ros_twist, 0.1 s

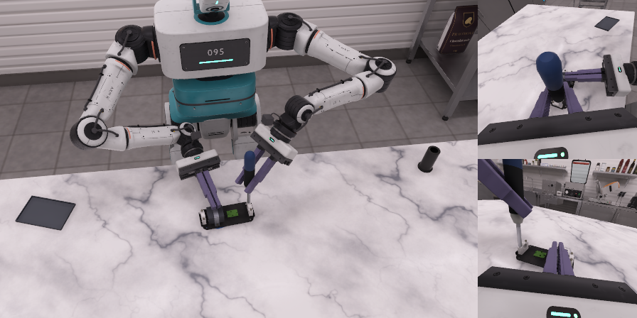R 470 -53 820, 94 25 -23, 26 -97 0, 4. L 470 34 897, 35 -62 -70, -87 -49 0, 30. Base. Camera 1164 -100 1821, -65 11 -76, 16 99 0

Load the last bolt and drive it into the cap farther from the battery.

right_twist: {linear: {x: 0.002, y: 0.000, z: -0.020}, angular: {x: 0.00, y: 0.00, z: 0.00}}
right_gripper: {position: 0.007}
left_twist: {linear: {x: 0.000, y: 0.000, z: 0.000}, angular: {x: 0.00, y: 0.00, z: 0.00}}
left_gripper: {position: 0.000}
cmd_vel: {linear: {x: 0.000, y: 0.000}, angular: {z: 0.00}}
